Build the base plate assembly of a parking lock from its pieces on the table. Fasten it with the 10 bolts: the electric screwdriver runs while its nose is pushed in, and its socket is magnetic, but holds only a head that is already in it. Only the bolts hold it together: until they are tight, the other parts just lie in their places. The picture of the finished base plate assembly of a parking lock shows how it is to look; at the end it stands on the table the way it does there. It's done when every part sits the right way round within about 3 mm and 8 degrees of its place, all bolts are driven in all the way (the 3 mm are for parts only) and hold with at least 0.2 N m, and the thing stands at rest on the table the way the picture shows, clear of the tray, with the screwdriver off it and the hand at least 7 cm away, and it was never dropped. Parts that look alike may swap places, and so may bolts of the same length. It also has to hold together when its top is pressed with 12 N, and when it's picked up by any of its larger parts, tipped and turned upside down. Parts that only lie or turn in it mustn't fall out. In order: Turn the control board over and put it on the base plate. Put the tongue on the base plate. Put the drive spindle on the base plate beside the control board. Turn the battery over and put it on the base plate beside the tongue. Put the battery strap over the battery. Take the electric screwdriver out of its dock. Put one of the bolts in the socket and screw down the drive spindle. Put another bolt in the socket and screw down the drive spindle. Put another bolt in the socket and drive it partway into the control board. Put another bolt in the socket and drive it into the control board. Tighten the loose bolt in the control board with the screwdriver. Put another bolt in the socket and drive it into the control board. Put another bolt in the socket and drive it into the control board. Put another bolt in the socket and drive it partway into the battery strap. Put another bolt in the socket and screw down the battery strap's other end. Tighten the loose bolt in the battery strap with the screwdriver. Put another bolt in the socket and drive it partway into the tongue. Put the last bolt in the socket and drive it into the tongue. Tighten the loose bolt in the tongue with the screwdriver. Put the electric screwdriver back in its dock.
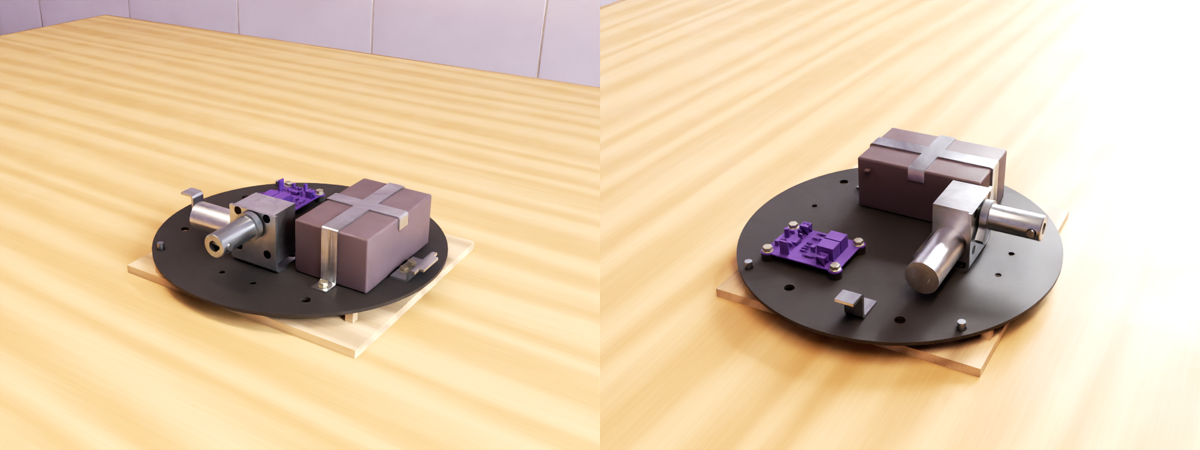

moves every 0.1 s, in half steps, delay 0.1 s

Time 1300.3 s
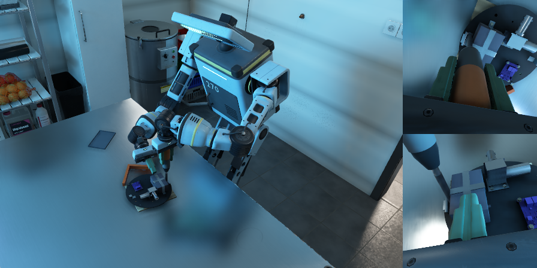C536 R461756518549537421415500448000e469735630 L476734513500600500423500436034e550688496

hold
hold
hold
hold
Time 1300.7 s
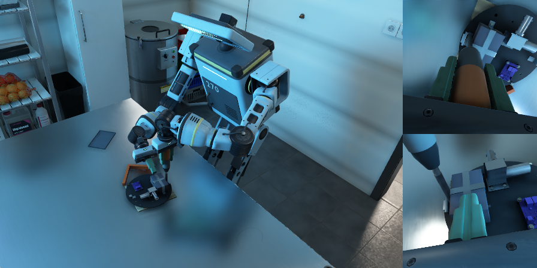C536 R461756518549537421415500448000e469735630 L476734513500600500423500436034e550688496

hold
hold
hold
hold
hold
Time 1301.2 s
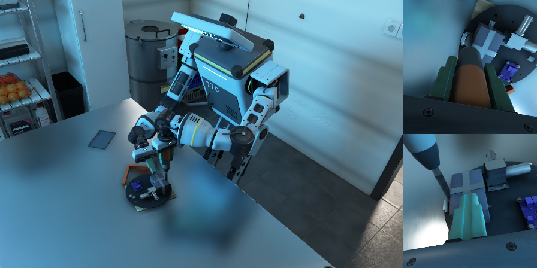C536 R461756518549537421415500448000e469735630 L476734513500600500423500436034e550688496

hold
hold
hold
hold
